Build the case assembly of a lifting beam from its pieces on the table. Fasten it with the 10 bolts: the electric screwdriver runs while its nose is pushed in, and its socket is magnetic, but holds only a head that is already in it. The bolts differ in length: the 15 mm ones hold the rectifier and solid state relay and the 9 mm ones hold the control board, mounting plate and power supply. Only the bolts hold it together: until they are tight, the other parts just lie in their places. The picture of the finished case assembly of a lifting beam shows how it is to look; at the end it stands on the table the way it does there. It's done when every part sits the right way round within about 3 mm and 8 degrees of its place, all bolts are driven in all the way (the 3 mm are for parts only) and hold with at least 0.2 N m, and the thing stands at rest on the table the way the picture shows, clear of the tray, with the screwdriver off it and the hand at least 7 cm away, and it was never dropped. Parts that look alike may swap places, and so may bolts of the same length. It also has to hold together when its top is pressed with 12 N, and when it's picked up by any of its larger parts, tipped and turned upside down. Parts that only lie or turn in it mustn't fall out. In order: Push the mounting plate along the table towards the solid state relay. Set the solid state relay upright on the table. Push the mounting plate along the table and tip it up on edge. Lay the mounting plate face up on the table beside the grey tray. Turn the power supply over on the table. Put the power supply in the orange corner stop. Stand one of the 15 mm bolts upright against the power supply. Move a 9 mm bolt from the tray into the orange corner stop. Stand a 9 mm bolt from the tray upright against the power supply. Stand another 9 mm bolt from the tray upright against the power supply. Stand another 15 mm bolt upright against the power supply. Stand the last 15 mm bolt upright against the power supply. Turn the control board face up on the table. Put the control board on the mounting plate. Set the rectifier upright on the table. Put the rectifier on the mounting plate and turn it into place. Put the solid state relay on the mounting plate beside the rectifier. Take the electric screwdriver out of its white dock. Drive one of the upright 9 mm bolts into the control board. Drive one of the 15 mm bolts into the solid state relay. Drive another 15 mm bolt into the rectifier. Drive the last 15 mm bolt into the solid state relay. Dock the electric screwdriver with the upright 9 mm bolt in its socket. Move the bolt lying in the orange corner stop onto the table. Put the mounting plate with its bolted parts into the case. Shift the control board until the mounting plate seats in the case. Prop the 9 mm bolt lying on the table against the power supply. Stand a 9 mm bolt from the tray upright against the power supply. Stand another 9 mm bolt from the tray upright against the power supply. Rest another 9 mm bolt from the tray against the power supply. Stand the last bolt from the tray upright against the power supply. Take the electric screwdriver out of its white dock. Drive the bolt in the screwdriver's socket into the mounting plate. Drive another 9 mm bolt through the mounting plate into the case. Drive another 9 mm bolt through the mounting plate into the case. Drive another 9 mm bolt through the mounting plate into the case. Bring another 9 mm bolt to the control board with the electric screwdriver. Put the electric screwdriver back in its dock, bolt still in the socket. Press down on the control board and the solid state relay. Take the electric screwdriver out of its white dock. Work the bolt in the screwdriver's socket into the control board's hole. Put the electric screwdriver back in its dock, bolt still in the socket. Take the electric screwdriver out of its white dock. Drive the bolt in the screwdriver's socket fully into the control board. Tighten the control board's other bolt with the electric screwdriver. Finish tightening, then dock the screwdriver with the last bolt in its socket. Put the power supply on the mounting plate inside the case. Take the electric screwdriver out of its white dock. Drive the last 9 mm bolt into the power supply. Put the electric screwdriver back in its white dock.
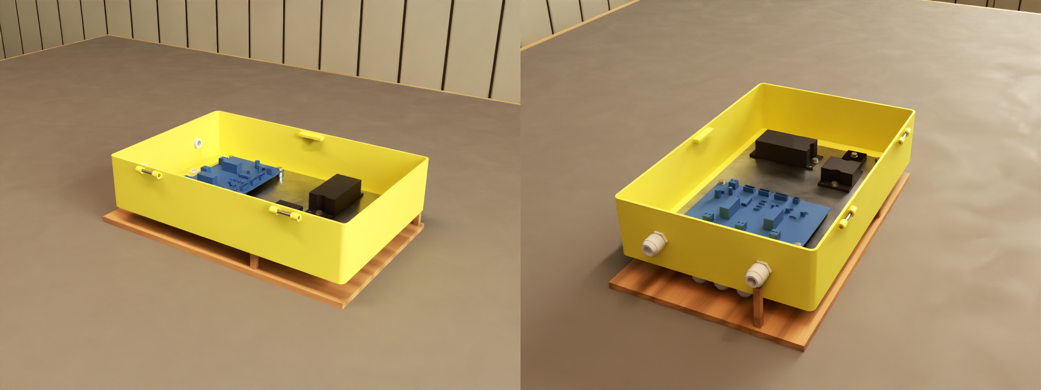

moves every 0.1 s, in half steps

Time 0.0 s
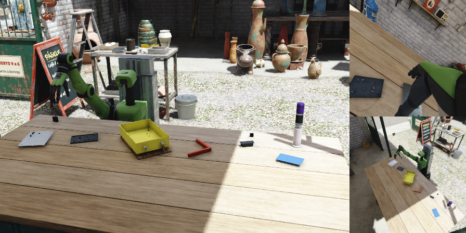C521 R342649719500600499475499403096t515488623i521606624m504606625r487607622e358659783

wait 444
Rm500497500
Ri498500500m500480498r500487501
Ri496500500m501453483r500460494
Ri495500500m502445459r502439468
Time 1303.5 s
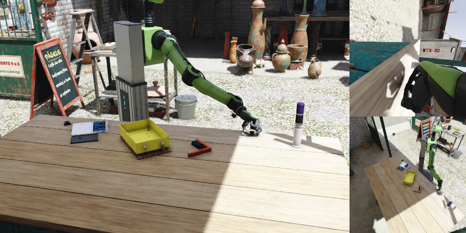C521 R599700694486558420599502484007t518531606i518561608m506545563r490543556e520631748

hold
hold
hold
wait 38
R503498507503502496500
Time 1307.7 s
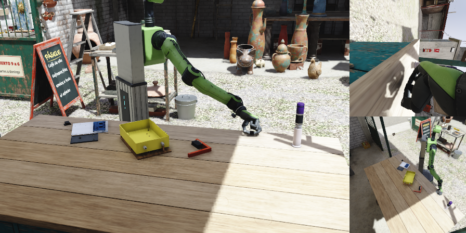C521 R599700694486559420599501484007t518531606i518561608m506545563r490543556e520631747

R509498514506506490500
R513496523510510484500
R516496530513514481500
R521496534516516477500
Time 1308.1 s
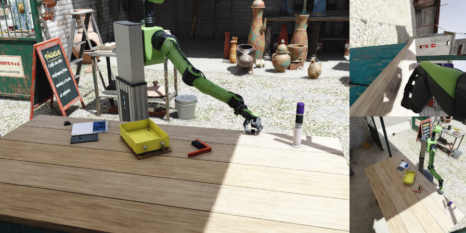C521 R602700699488566426597491476007t518531606i518561608m506545563r490543556e521631748

R522496536516520477500
R522496538516522477500
R522498538518524478500
R524496537518524478500i501489494
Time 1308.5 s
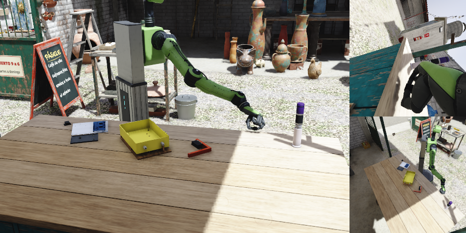C521 R607700708488577437589480459007t518531606i518561608m506545563r490543556e523634751

R523496540518522478500
R526494541518520476500
R527496543519520475500
R528496544519520475500
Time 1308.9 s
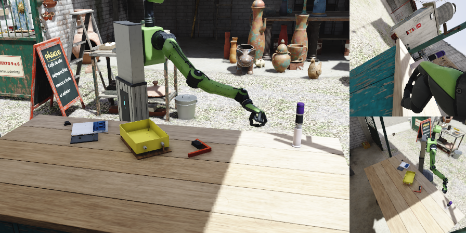C521 R613699717493586450577472443007t518531607i518561608m506545563r490543556e526637755

R529496546520518477500
R531494547520516477500
R532498549522516476500
R533496551523516474500
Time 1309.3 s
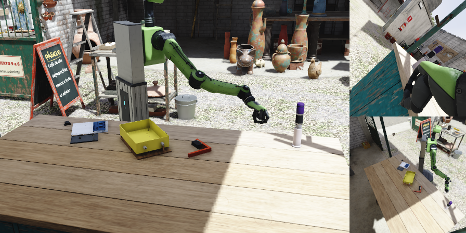C521 R619699727503593463565470430007t518531607i518561608m506545563r490543556e529639759

R536496552523514474500
R536496554524514475500
R536496554525514477500
R536498554525514477500
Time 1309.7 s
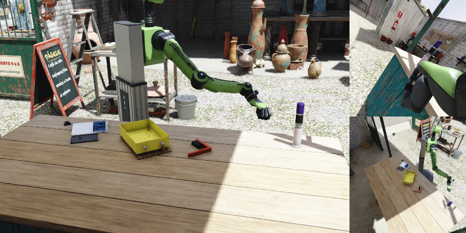C521 R627698739516596479551473419007t518531607i518561608m506545563r490543556e533641764

R537498555525512477500
R537496555526512476500
R537496555526512476500
R535496556526512479500
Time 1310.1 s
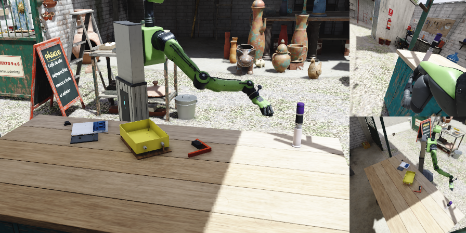C521 R636698751531595494540481410007t518531607i518561608m506545563r490543556e536643770

R535496556526512479500
R533496551525510482500
R528498544522510485500t499507496
R523498535516508488500i502489494
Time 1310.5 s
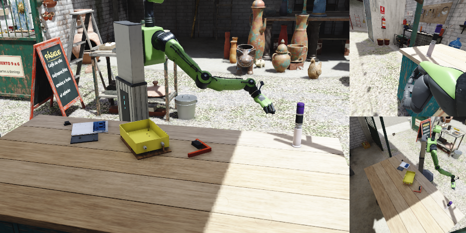C521 R642697762542590506531492405007t518531606i518561608m506545563r490543556e540645777

R519498531515506490500
R513498518508504494500
hold
hold
hold
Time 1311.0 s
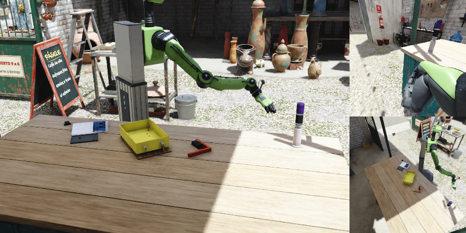C521 R645696765545589510529496404007t518531606i518561608m506545563r490543556e541645779

hold
R498500501500500500500
R498500496 B500500493
R492500477499504498500 B500500479
R481504445496510497500 B500500461
R469508420495516498500 B500500446
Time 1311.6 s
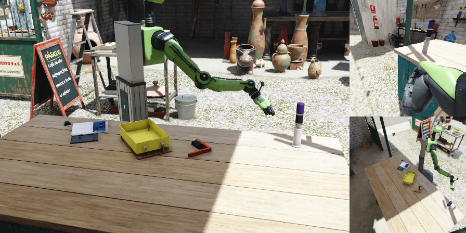C521 R639697750547588505520495402007t518531606i518561608m506545563r490543556e536645772

R463508413493518499500 B500500435
R461508428496514500500 B500500429
R470504450496510500500 B500500429
R482502475 B500500433
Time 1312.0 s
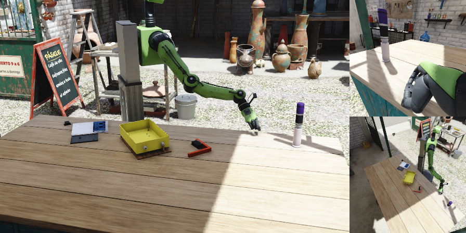C521 R608699700546588487490491401007t518531606i518561608m506545563r490543556e518643751

R498498501500500500500 B500500442
R518494525502496499500 B500500454
R540490547504490500500 B500500471
R557490564506484499500 B500500488
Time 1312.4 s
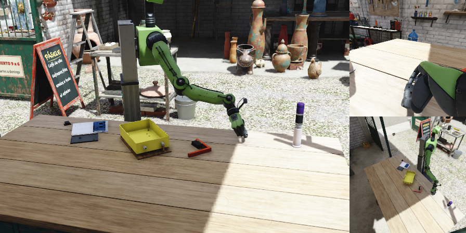C521 R590698682544588483479491403007t517531606i518561608m506545563r490543556e506643743

R565490571506482499500
R553492561506486499500
R534494539504490500500
R516498519
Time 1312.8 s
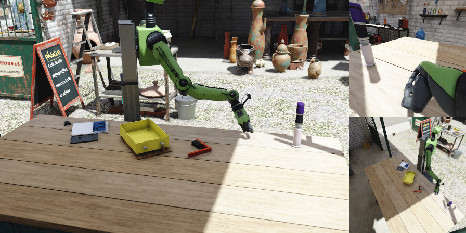C521 R600696695546588491489496401007t517531606i518561608m506545563r490543556e510645748

R505500506
hold
hold
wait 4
R500508500500498500500
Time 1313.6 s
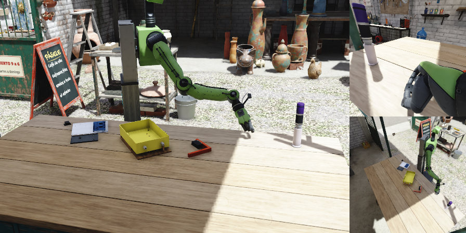C521 R601696696546588492490496401007t517531606i518561608m506545563r490543556e511645748

R500522500500494500500
R500530500500494500500
R500526500502494499500
R500518500
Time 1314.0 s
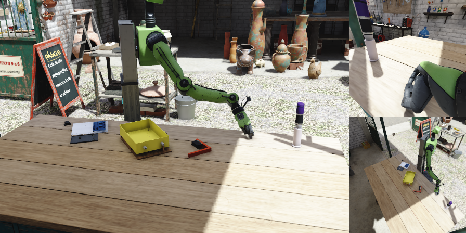C521 R601702696546588494494497400007t517531606i518561608m506545563r490543556e511646749

R501514502500496500500
R500512500
R500506500
hold
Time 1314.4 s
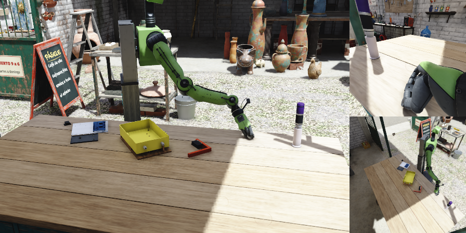C521 R601704696547588495496497400007t517531606i518561608m506545563r490543556e512646750

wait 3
R500500500500500500500
R500506500
R498508501500498500500
R499508503
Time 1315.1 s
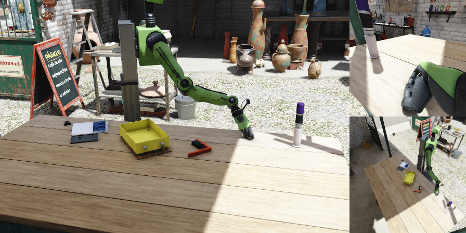C521 R601705696547588496496497400007t517531606i518561608m506545563r490543556e512646750

R500506500
hold
hold
hold
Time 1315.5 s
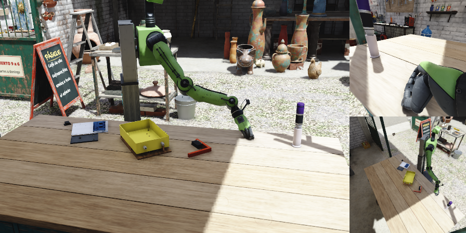C521 R601705696547588496497497400007t517531606i518561608m506545563r490543556e512646750

R500502500500500500500
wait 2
R498504501
Rt501507497
hold
